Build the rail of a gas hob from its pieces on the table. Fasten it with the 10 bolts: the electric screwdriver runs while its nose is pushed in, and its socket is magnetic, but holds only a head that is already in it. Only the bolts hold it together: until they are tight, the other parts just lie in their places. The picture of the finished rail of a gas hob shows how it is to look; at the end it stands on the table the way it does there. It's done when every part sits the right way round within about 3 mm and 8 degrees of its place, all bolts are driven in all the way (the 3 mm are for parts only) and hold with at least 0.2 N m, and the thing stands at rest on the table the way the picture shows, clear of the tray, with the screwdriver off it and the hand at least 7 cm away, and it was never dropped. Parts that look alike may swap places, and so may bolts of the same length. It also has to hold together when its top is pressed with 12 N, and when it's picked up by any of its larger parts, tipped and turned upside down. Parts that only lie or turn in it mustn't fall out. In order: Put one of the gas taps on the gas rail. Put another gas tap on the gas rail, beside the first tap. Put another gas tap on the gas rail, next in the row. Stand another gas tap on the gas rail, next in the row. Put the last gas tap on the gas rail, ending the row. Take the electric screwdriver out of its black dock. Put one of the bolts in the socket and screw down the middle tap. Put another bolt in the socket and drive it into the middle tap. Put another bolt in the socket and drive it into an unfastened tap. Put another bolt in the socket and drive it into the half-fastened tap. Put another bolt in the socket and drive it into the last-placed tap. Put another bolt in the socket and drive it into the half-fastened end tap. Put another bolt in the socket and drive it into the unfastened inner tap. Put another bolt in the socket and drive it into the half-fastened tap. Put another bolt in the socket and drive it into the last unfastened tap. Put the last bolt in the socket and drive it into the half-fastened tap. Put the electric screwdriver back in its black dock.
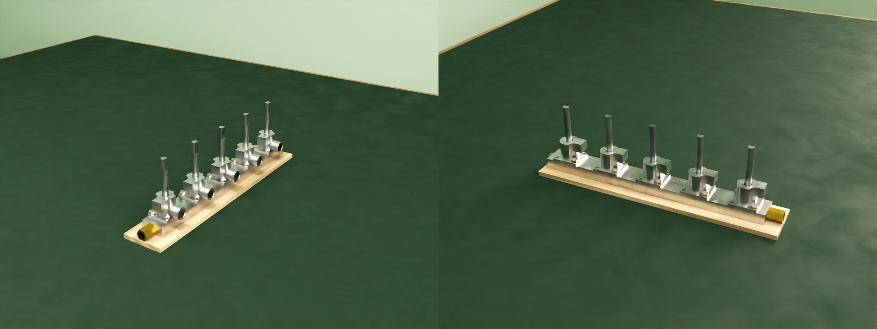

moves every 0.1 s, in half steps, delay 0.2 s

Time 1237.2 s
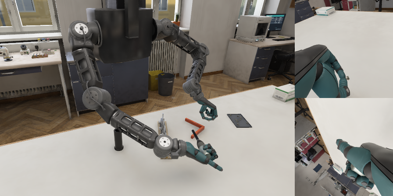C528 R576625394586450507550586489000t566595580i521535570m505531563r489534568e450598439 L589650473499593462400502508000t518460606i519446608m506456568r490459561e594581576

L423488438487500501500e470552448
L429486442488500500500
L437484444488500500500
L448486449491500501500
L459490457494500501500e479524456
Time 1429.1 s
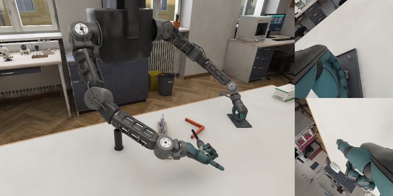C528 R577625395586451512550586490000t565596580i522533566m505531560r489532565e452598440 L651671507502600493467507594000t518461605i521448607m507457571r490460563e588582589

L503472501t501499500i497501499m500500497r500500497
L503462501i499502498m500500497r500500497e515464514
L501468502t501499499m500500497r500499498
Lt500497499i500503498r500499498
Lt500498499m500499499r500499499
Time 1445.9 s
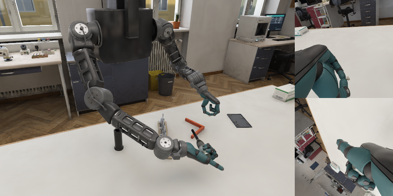C528 R577625395586451512550586490000t565596580i522533566m505531560r489532565e452598440 L586639467493592462408508538000t518461607i519448607m506456568r490459561e555610584

L426516448488474507500
L437514451490478506500e435524447
L451512459493482504500e461514456
L462510466495486503500e489508465
L475510473495492503500e515502473
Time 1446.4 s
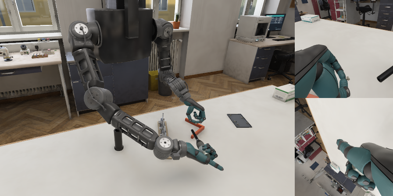C528 R577625395586451512550586490000t565596580i522533566m505531560r489532565e452598440 L565642452498587450401504512000t518461607i519448607m506456568r490459561e536618569

L488506479497496502500i500502499e525500479
L498502485e525498483
L501500490
Le510498494
hold
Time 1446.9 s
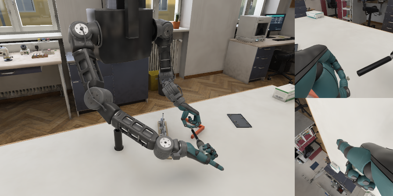C528 R577625395586451512550586490000t565596580i522533566m505531560r489532565e451598440 L562643447499585448400503507000t518461607i519448607m506456568r490459561e540618564

hold
hold
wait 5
L500500500500498500500
hold
hold
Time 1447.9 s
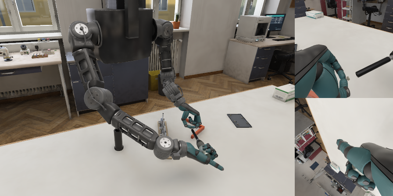C528 R577625395586451512550586490000t565596580i522533566m505531560r489532565e452598440 L562643447499586448400503507000t518461607i519448607m506456568r490459561e541618564

hold
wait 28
L501498497501502506500
L501498497501502513500
L502496496499504522500
L503496498496504530500
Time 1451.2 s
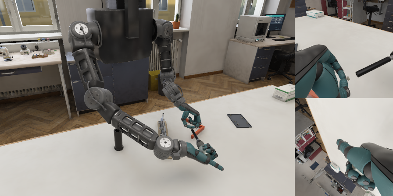C528 R577625395586451512550586490000t565596580i522533566m505531560r489532565e452598440 L562643446495586449400498508000t518461607i519448607m506456568r490459561e541618563

L503496498497504534500t500497498
L501498497498506536500e514498496
L500496496498506536500
L501494497498506536500t500498499
L501496497498506533500
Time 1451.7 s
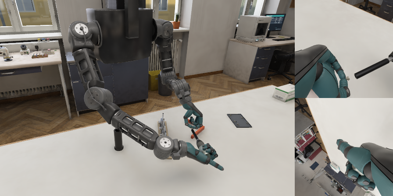C528 R577625395586451512550586490000t565596580i522533566m505531560r489532565e451598440 L561642446469579447405471512000t518461606i519447607m506456568r490459561e543618563

L501496497499504531500
L501498495499502522500
L500498493498502513500
L499498494
L500500496
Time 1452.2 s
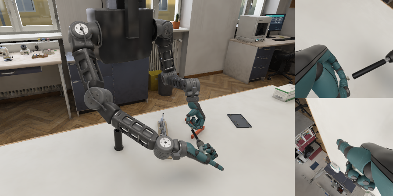C528 R577625395586451512550586490000t565596580i522533566m505531560r489532565e451598440 L560641444448567448416447516000t518461606i519447607m506456568r490459561e544618561

hold
hold
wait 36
L499500498t500497498i501503498r500500499
L499500498500500496500t500496498m500500499
L500500496500498493500m500500498r500499498
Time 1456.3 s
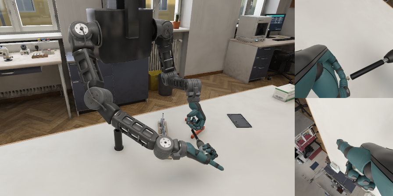C528 R577625395586451512550586490000t565596580i522533566m505531560r489532565e452598440 L560641444447567448417447516000t518461606i519447607m506456568r490459561e544618560

L499500494501498490500m500500497r500499498
L498500492499498491500
L499498494500498496500r500500499
hold
L501502497
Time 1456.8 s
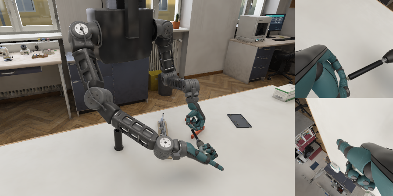C528 R577625395586451512550586490000t565596580i522533566m505531560r489532565e452598440 L560641443453570447413453515000t517461606i520447607m507456565r490458558e543618559

L501504497i500504498
L501506497
L502504499502500499500m500499499
L502504499504500500500
L501502497510500501500e519496485
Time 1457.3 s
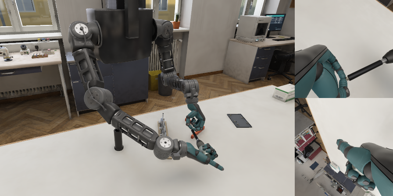C528 R577625395586451512550586490000t565596580i522533566m505531560r489532565e452598440 L560642442453571447413453515000t517461606i519447608m507456565r490458558e543618559

L501498497520500502500e533492469
L503494498526500501500e536490458
L501490497529500502500e535488452
L501492497524500505500
L503496498512502514500
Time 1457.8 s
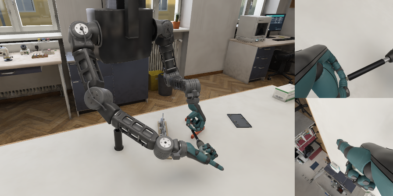C528 R577625395586451512551586490000t565596580i522533566m505531560r489532565e452598440 L560642442452578459413450507000t517461606i519447608m507455564r490458558e551616550

L502498499503504521500
L503500501500504523500
L502500499499502519500
L501498497499502510500
hold
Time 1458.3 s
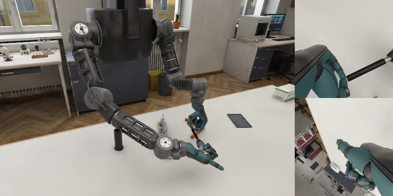C528 R577625395586451512550586490000t565596580i522533566m505531560r489532565e452598440 L560641442439572466423436504000t517461606i519447608m507455564r490458558e552615546

hold
L501500502
hold
hold
hold
hold
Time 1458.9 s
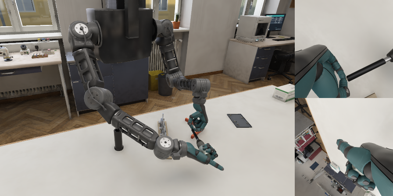C528 R577625395586451512550586490000t565596580i522533566m505531560r489532565e452598440 L560641442438571466424436505000t517461606i519447608m507455564r490458558e552615546

hold
Lt501497498
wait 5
L499500498
Lt500498499i500503498m500500501
Li500502498m500501502r500500501
L502500503m500501503
L501500509i500502499m500501503r500501502
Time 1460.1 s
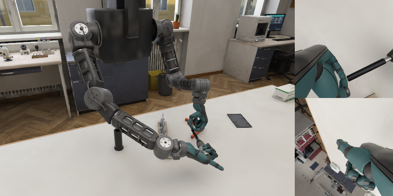C528 R577625395586451512550586490000t565596580i522533566m505531560r489532565e452598440 L560641442438571466424436505000t518461606i519447607m507456565r490458558e552615546

L499504519t500499499m500500503r500501502
L500506528i500502499r500501502
L501504525t500499499i500501500m500500502r500500502
L498502517r500500502
L498500508t500499500m500500502
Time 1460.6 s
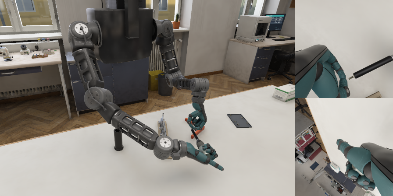C528 R577625395586451512550586490000t565596580i522533566m505531560r489532564e452598440 L560642447438571466424436505000t518461606i519448607m507456569r490459561e551616551

L501500495
hold
hold
hold
Lr500500501
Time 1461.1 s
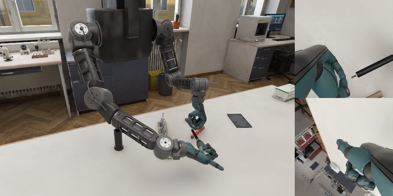C528 R577625395586451512550586490000t565596580i522533566m505531560r489532564e452598440 L560642447438571466424436505000t518461606i519448608m507456570r490459562e551616551

hold
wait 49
R499494505500498500500 L501498502499504498500i500499500m500500501
R493486516496496498500 L500498507496512498500t500502500i500497500m500500502r500501502
R486472531490494494500 L497496515494524497500t500504500i499495500r500501503
R477460548483490491500 L494494526493536495500i499495500m499500502
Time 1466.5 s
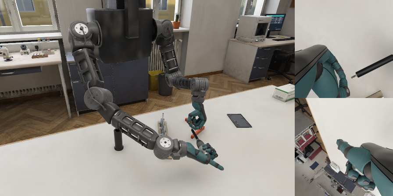C528 R576623396585450514551585489000t565596580i522533566m505531560r489532564e450599440 L560641448437571468423436509000t518461606i519447608m507457571r490459564e552616552

R469448562478488490500 L493492532490546494500m499500502
R465442571474486487500 L492492535487552494500
R463442579473484485500 L492494535487554494500m500500501
R462448582472482484500e448514509 L491496537489552493500
R459454581472482484500 L490494536489552493500
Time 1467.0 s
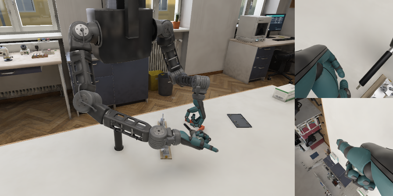C528 R569612412579447532560577479000t565596580i522533566m505531560r489532564e434604441 L558640456432572486430442542000t518464606i518442608m506457574r490460566e559613562

R456462581472482484500 L489492534487554494500
R457466582471482482500 L489492534487554494500
R457468585471482482500e462512518 L489490537487552494500
R457470585469482483500 L490490538487552494500
R458474584469482483500 L491492537486552492500
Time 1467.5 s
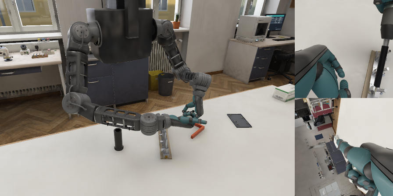C528 R557601435564448557575560471000t565596580i522533566m505531560r489532564e421608446 L556638467437577511456453577000t518465606i518442608m506457574r490460566e566608570

R460474583469480483500 L491490537488554491500
R458472584469480483500e472500507 L491490537489554493500
R456474583469482483500 L490490536489552493500
R452478585469482483500 L487492538487552494500
R453484587469480483500e471496503 L487494538490552494500
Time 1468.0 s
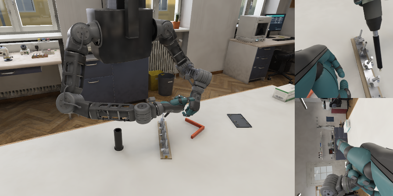C528 R545594459545460580587539471000t565596580i522533566m505531560r489532564e413609449 L554636477453583529497466594000t518465606i518442608m506457574r490460566e573603576

R455486586469480483500 L488494535490550494500
R457490582469482483500 L492494526490540494500
R458492584469482483500 L493496520494526497500
R459500586468482484500 L495498512497514499500
R460510583469482483500
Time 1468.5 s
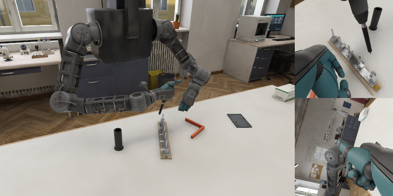C528 R532591483525479595596516478000t565596580i522533566m505531560r489532564e406608451 L552635486472589536535474590000t518465606i518442608m506457574r490460566e578598579

R471522570473484485500
R486538552481488490500
R502546531490494494500
R510548513495498499500e513508511
R511540503497498499500
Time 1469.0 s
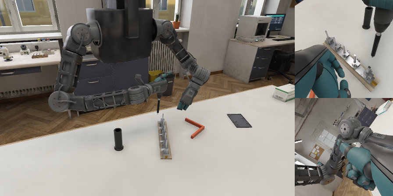C528 R524598501511499599599501489000t565596580i522533566m505531560r489532564e405610454 L551634487474589537538475589000t518465606i518442608m506457574r490460566e578598579

R507526496
R503514498
R500506500496500500500
hold
hold
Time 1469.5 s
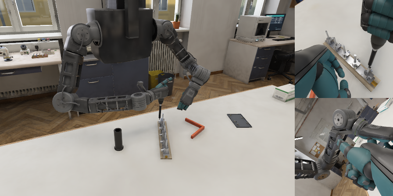C528 R526606502510501600600500490000t565596580i522533566m505531560r489532564e407611456 L551634487474589537538475589000t518465606i518442608m506457574r490460566e578598579

hold
hold
hold
hold
hold
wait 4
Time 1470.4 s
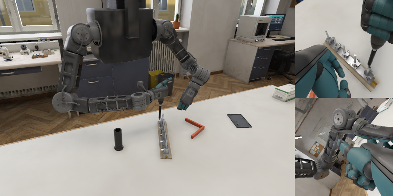C528 R526606502510501600600500490000t565596580i522533566m505531560r489532564e407611456 L551634487474589537538475589000t518465606i518442608m506457574r490460566e578598579

hold
hold
hold
hold
hold
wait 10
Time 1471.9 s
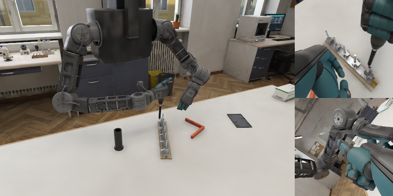C528 R526606502510501600600500490000t565596580i522533566m505531560r489532564e407611456 L551634487474589537538475589000t518465606i518442608m506457574r490460566e578598579

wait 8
R502502499
R506506499
R511508498497500499500
R512510500496500500500
R510512501
R506512503497500502500
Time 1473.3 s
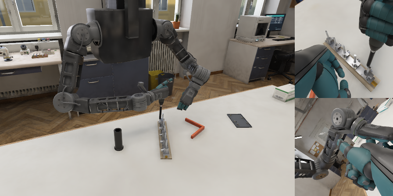C528 R528608502510502599600499490000t565596580i522533566m505531560r489532564e409611456 L551634487474589537538475589000t518465606i518442608m506457574r490460566e578598579

R503512505
R502512503497502502500
R501512502
R500510500
R502508499
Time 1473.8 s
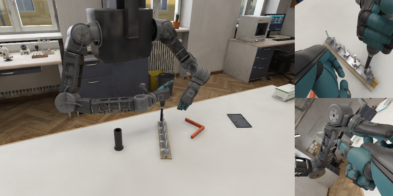C528 R529611503510504599599501490000t565596580i522533566m505531560r489532564e409612457 L551634487474589537538475589000t518465606i518442608m506457574r490460566e578598579

R504506502
R504506502
R502506503
R502506503
R501504502
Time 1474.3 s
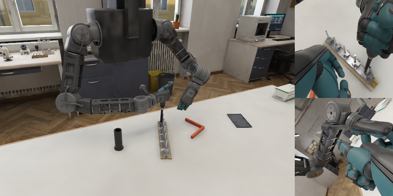C528 R529613503510504599599501489000t565596580i522533566m505531560r489532564e410612458 L551634487474589537538475589000t518465606i518442608m506457574r490460566e578598579

R500504500
R500504500r500502494
R501504502
hold
hold
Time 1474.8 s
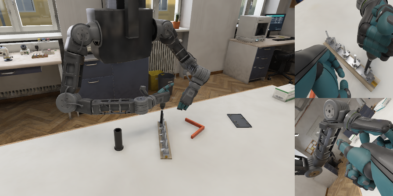C528 R529615504511504599599501489000t565596580i522533566m505531560r489531564e410612458 L551634487474589537538475589000t518465606i518442608m506457574r490460566e578598579

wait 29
R498500497
R496500493501498497500
R493502492502498496500
R493504492505500497500
R497506495
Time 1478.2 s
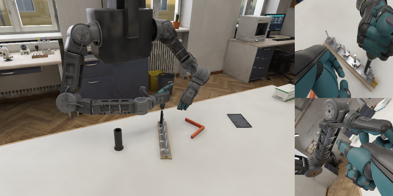C528 R529615503510503599600500490000t565596580i522533566m505531560r489531564e410613459 L551634487474589537538475589000t518465606i518442608m506457574r490460566e578598579

R499506498
R500508500
R500510500
R497510499
R497510499500500500500
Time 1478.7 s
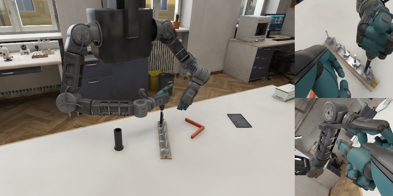C528 R528616502510501599599499490000t565596580i522533566m505531560r489531564e409613460 L551634487474589537538475589000t518465606i518442608m506457574r490460566e578598579

R497510499
hold
hold
hold
hold
